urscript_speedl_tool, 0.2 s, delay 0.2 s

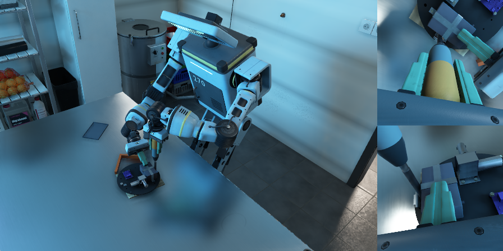R -160 1046 1075, 47 38 -79, -86 -1 -52, 0. L -108 943 1068, -3 100 -3, -81 -1 58, 34. Base. Camera 1113, 3 60 80, 100 -5 0

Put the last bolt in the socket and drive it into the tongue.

speedl(in_tool([0.000, 0.000, 0.000, 0.00, 0.00, 0.00]), a=5) # right
rq_move(255) # right
speedl(in_tool([0.000, 0.000, 0.000, 0.00, 0.00, 0.00]), a=5) # left
rq_move(255) # left
set_base([0.000, 0.000, 0.00])
